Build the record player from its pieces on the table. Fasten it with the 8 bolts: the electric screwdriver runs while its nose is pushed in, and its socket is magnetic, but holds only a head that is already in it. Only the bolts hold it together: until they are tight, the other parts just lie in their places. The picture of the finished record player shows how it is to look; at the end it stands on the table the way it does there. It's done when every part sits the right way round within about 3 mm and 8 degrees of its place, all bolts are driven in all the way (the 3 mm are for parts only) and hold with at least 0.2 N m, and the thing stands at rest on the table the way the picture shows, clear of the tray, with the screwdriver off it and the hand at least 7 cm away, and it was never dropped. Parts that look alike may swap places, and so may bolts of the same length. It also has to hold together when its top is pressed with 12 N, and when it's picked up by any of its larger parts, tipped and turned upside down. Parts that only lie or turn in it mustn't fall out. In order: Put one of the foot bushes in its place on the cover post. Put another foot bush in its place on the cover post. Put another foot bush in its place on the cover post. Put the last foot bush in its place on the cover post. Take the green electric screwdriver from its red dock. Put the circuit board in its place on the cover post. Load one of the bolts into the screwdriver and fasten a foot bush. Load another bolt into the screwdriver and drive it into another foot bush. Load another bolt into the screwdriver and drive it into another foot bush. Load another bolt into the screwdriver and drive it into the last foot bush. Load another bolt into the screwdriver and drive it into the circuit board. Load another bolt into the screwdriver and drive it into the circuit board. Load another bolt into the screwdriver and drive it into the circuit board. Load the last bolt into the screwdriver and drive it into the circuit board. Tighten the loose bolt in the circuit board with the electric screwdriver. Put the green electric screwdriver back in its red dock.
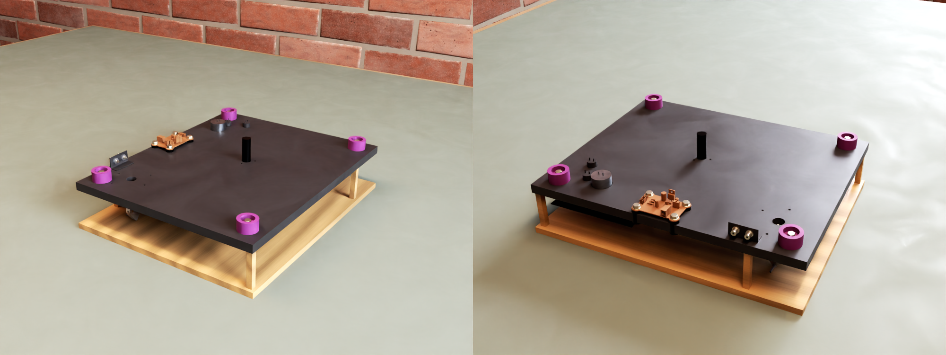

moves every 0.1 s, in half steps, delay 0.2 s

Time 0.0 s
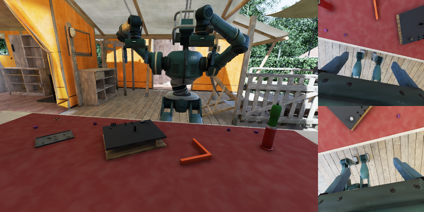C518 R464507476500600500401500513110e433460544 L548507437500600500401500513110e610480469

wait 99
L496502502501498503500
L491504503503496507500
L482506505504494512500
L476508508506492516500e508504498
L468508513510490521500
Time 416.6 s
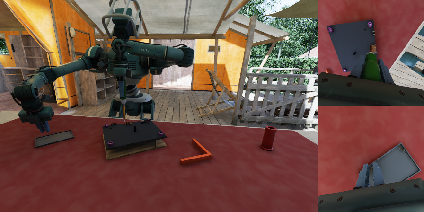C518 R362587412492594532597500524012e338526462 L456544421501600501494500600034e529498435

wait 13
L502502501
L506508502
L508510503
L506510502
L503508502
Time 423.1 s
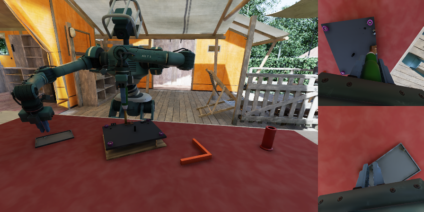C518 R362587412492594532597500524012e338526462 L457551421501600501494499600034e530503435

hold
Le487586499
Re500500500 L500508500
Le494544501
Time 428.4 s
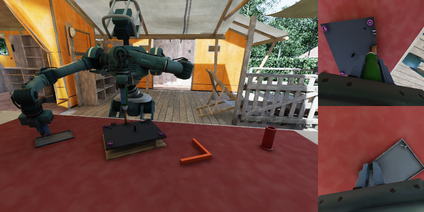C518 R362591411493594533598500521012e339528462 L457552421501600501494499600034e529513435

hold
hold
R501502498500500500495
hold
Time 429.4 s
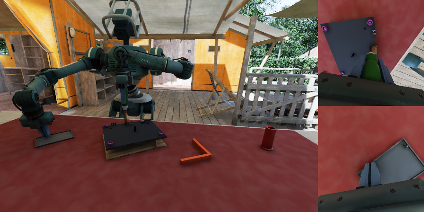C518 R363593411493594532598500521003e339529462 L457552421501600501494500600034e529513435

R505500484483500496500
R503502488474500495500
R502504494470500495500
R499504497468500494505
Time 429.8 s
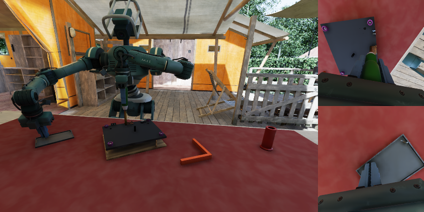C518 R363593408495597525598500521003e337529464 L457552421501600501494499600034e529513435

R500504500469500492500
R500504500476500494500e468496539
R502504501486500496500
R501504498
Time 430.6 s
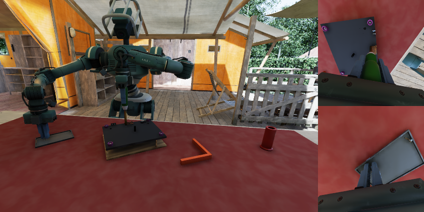C518 R363594407500600499598500521007e328529473 L457552421501600501494499600034e529513435

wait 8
R501502498500500500493
hold
hold
hold
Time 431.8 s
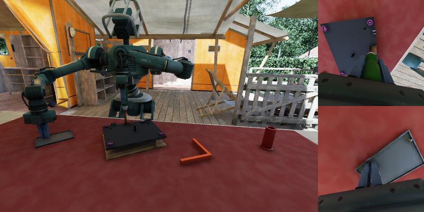C518 R363594407500600499598500521002e328529473 L457552421501600501494499600034e529513435

hold
hold
hold
R500500500
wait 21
L500504500
L500496500e501488498
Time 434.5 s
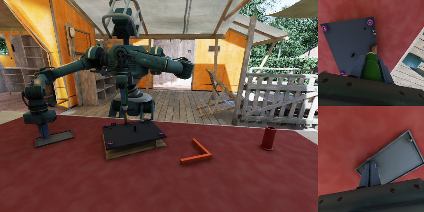C518 R363594407500600499598500521002e328529473 L457552421501600501494499600034e529513435

L500494500
L500496500e503480499
L500496500
hold
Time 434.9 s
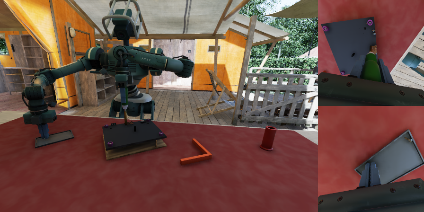C518 R364594407500600499598500521002e328530473 L457551421501600501494499600034e529510435

L500494500
hold
L500492500
L500490500
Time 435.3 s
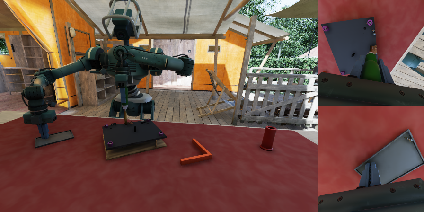C518 R364594407500600499598500521002e328530473 L457551421501600501494499600034e530509435

L499492502
hold
hold
hold
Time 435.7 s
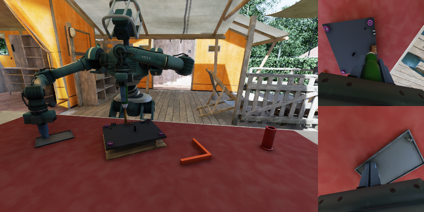C518 R364594407500600499598500521002e328530473 L457550421501600501494500600034e529509435

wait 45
R500498500 L500496500
R502476501500506500500 L500474500500498500500
R503450502501514498500 L496452502499494502500e500456500
R508450505505538496500e497486498 L480452509501470510500
R514474511510562492500 L461470515504446519500e500480500
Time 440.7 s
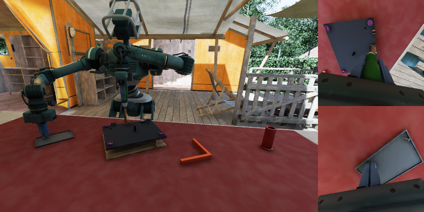C518 R364589408501600499599499517002e327528473 L457545421500600500492500600034e529505435

R519494515512576489500e499516502 L450490518507432526500
R521492511511578490500 L446488517506428528500e502498501
R521498516511580490500 L448498521509428527500
R520492513511578490500 L450494515509428527500e498518499
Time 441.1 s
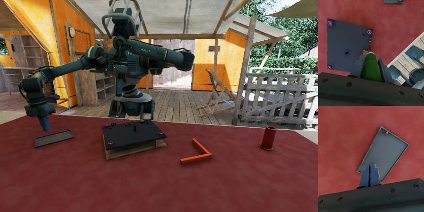C518 R368586410509600505594493467002e327529474 L448541425484599500450492586034e529504435

R519496515513578492500 L450500518513430528500
R521496516515578491500e496506509 L450498518518430528500
R520494513517580492500 L449494517521432530500
R519496515520578494500 L448496518524434530500
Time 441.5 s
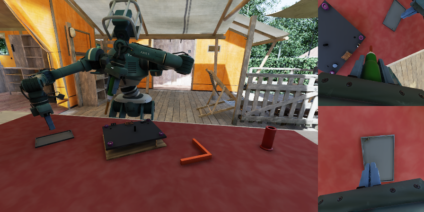C518 R372584413518598506561493421002e326531476 L437541428466594496418473550034e528508434

R520496513523576494500 L449498517525434531500
R520494513526576493500 L448500514527436532500
R520496513526576493500 L447512511523446527500
R520496513527576496500 L446528506517460521500
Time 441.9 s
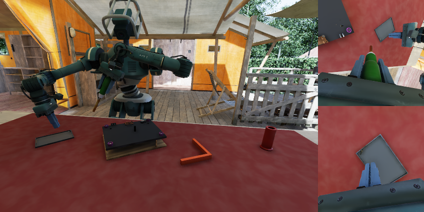C518 R376583415527596509510507401002e326532477 L426541431449586491414449502034e527513434

R520494513528576494500 L460532500510478511500
R519492515529576495500e492500512 L476526496
R519492515531574496500 L491514496500498500500
R520494513534572498500
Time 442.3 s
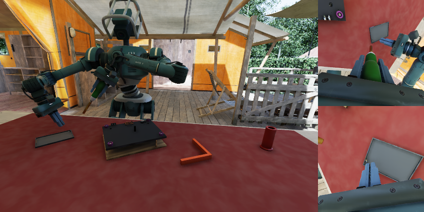C518 R380582418537592511458527413002e325534479 L418546432444582488421442481034e522519433

R520496513538572496500 L500500500
R520494513538572496500 L500498500
R518494512540572497500
R518494512540570497500
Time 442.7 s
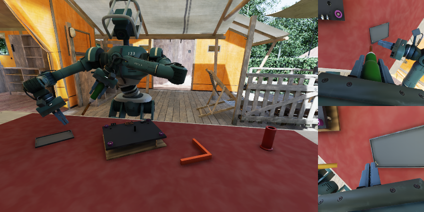C518 R384581421545588513423546455002e325535481 L417547431444582487421442481034e521519433

R520494513542570498500e493498507
R520494513543570499500
R518492512545566501500
R520492513548566500500
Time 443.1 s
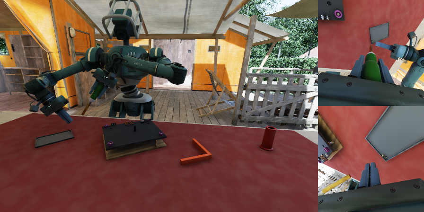C518 R388579423553584514415552512002e324535482 L417547431444582488420442481034e521519433

R520492513548564500500
R520492513550562499500
R520492513552560500500
R520492513552562500500
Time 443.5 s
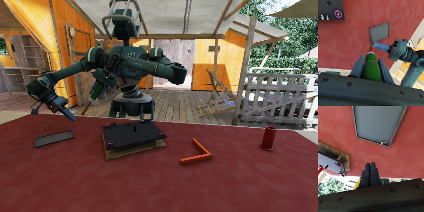C518 R392578426560578517433538564002e323535483 L417547431444582488420442481034e521519433

R520494513548558500500
R517496511542550501500
R512496508533538500500
R507498504522524500500
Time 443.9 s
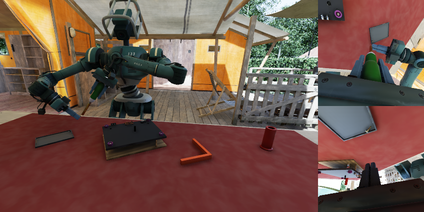C518 R396577429567572517466510594002e323536485 L417547431444582488420442481034e521519433

R503498502510512499500
hold
hold
hold
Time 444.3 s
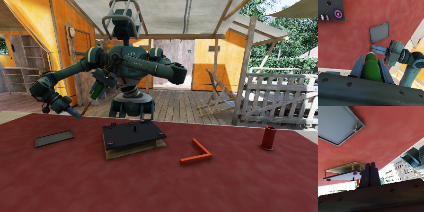C518 R397576430569570516477500597002e322536486 L417547431444582488420442481034e521519433

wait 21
L500498504
L498498511
L497502512
L496506509
L495508504
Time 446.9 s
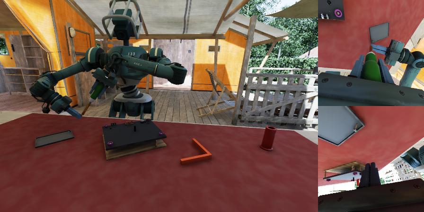C518 R397576429569571516477500597002e322536486 L417547433444582487420442481034e520519433

L493508500
hold
hold
hold
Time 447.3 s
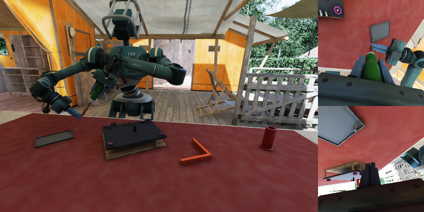C518 R397576429569571516477500597002e322536486 L416549433444582488420443481034e520520433

L498500499
R500498500
hold
hold
R502498501
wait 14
L500500500
L498500499
L491506499
L485512497
L487512499
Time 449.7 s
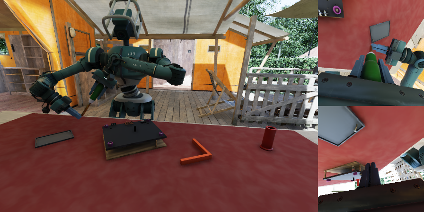C518 R396576429569571516477500597002e322536486 L415549433444582488420443481034e519520433

L492506497
hold
L498504499
R504494500 L502500501
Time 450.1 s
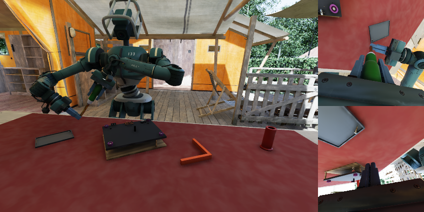C518 R396577429568572516477500597001e322536486 L414549433443582488421442481034e518521432

L506494502
L506496502
hold
hold
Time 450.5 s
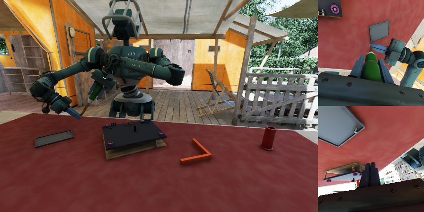C518 R397576430569571516477500597001e322536486 L415548433444582488421442481034e519520433

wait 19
L503496502
L508492503
R500498500 L510488495
L512490489499500502500
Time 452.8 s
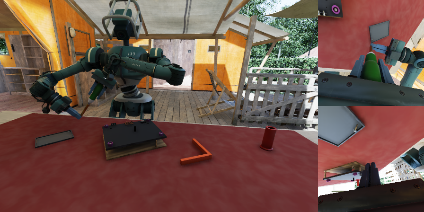C518 R397576429569570516477500597002e322536486 L415548433444582488420443481034e519520433

L508492488
L503496495
R499502502
hold
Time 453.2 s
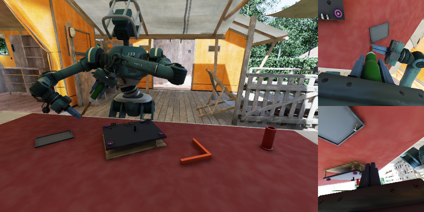C518 R397576429569570516477500597002e322536486 L417547432443581487421442481034e521519433

hold
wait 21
L498500506
L497502512
L495506511
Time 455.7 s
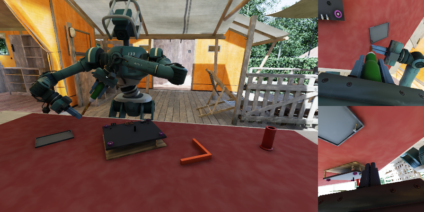C518 R397576430569571516477500597002e322536486 L417547432443581487421442481034e521519433

L496508507
L496508502
L494506501
hold
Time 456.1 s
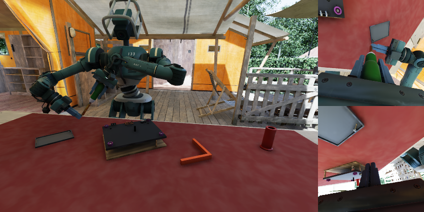C518 R397576430569571516477500597002e322536486 L416548434443581487421442481034e520520433

hold
L500500500
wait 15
R500498500
hold
hold
hold
L498504499
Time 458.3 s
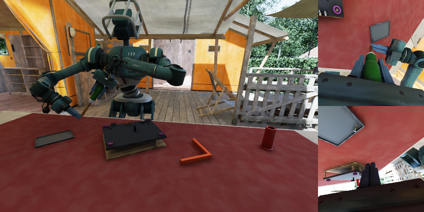C518 R397576430569571516477500597002e322536486 L416549433443581487421442481034e520521433

L492512497
L488516497
L489512498
hold
hold
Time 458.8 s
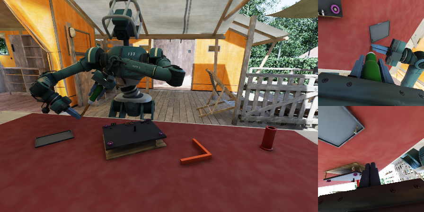C518 R396577430568571516477500597002e322536486 L414550433443581487421441481034e519522433

L498504499
L503498499
L506494502
L504496500
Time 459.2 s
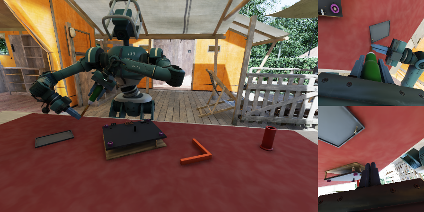C518 R396577430568571516477500597002e322536486 L415550433443581487421442481034e519521433

hold
hold
hold
hold
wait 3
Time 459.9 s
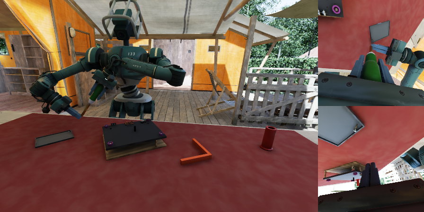C518 R397576430569571516477500597001e322536486 L415549433443581487421442481034e519521433

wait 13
R502500501500500500514
R502500501500500500511
hold
hold
hold
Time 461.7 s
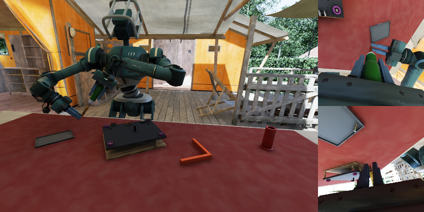C518 R397576430569571516477500597012e322536486 L415550433444582487421442481034e519521433

hold
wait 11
R492494497501502503500 L506490502
R476484494500506507500e489478502 L521470504498504499500e519476500
R464486489502516518500 L541460503493516493500
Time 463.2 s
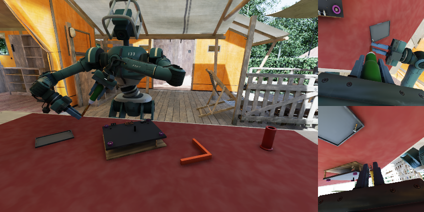C518 R396576430568571516477500597012e322535486 L415549433443582487421442481034e520521433

R464506486503528535500 L556468498484538480500
R468526487503538550500 L562482493477554473500
R467532488505542555500 L563488488475562469500
R468532491505542555500 L564492486475564469500
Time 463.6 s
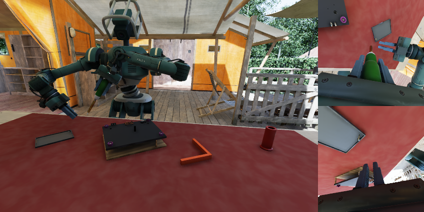C518 R389577427552585507496495600012e320530486 L426543433451587492413451507034e526513434

R468530491505544555500 L565492485477566469500
R468528491504540553500 L566492483481566471500
R471526493504534545500 L564490486482566472500
R479526496502526534500 L564490486484568473500
